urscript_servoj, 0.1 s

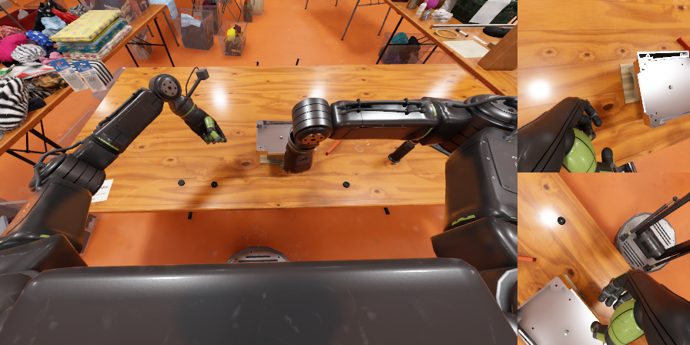R joints 86 37 -89 127 70 -92 -104, 420 -115 186, 77 12 -62, -59 -22 -78, 32, tips 14 24 124, 21 70 126, 4 71 125, -13 71 122, -27 73 109. L joints 60 36 -55 82 90 -87 64, 483 103 158, -60 -61 -52, -66 1 75, 21, tips 17 -22 106, 17 -73 107, 7 -43 74, -10 -40 66, -21 -39 60. Torso joints 410. Base. Head -1 58. Camera 92 -1 604, 52 -1 -85, -2 -100 0
servoj([1.4934, 0.6445, -1.5609, 2.2152, 1.2297, -1.6124, -1.8193]) # right
rq_move(171) # right
set_thumb([0.014, 0.024, 0.124]) # right
set_index([0.021, 0.070, 0.126]) # right
set_middle([0.004, 0.071, 0.125]) # right
set_ring([-0.013, 0.071, 0.122]) # right
set_little([-0.027, 0.073, 0.109]) # right
servoj([1.0490, 0.6262, -0.9673, 1.4370, 1.5721, -1.5111, 1.1221]) # left
rq_move(198) # left
set_thumb([0.017, -0.022, 0.106]) # left
set_index([0.017, -0.073, 0.107]) # left
set_middle([0.007, -0.043, 0.074]) # left
set_ring([-0.010, -0.040, 0.066]) # left
set_little([-0.021, -0.039, 0.060]) # left
set_torso([0.410])
set_base([0.000, 0.000, 0.0000])
set_head([-0.0237, 1.0186])

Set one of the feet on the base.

servoj([1.4926, 0.6454, -1.5619, 2.2159, 1.2268, -1.6114, -1.8184]) # right
set_thumb([0.015, 0.024, 0.124]) # right
servoj([1.0294, 0.6594, -0.9784, 1.5047, 1.5157, -1.4756, 1.0148]) # left
set_thumb([0.017, -0.021, 0.106]) # left
set_index([0.016, -0.073, 0.107]) # left
set_ring([-0.010, -0.040, 0.065]) # left
set_base([0.000, 0.000, 0.0002])
